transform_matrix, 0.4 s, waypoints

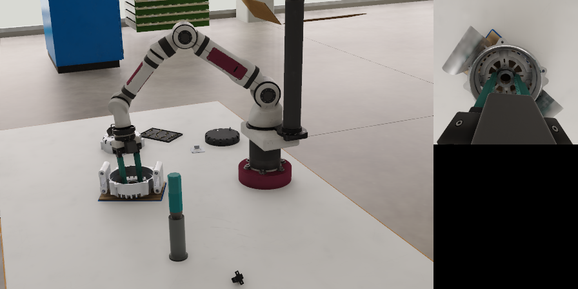R 414 -72 796, -5 15 -99, 98 22 -2, 39. Camera 748 1583 1561, -32 -87 -36, -93 36 -2
matrix: -0.215 0.975 -0.050 0.414 0.964 0.220 0.152 -0.072 0.159 -0.016 -0.987 0.796; gripper: 0.039

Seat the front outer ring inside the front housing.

matrix: -0.216 0.975 -0.048 0.413 0.964 0.221 0.149 -0.071 0.156 -0.014 -0.988 0.795; gripper: 0.029
